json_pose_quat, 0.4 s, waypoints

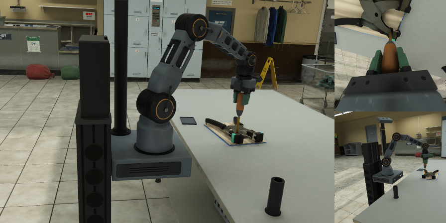R 476 184 198, 0 0 -100, 54 -84 0, 34. Base. Camera -151 -1150 567, 20 93 -29, 98 -20 5
{"arm": {"position": [0.476, 0.184, 0.198], "rotation": [0.002, -0.959, -0.283, -0.001], "gripper": 0.034}, "base": [0.000, 0.000, 0.000]}

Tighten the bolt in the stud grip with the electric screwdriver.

{"arm": {"position": [0.476, 0.184, 0.193], "rotation": [0.001, -0.959, -0.283, -0.001], "gripper": 0.024}}
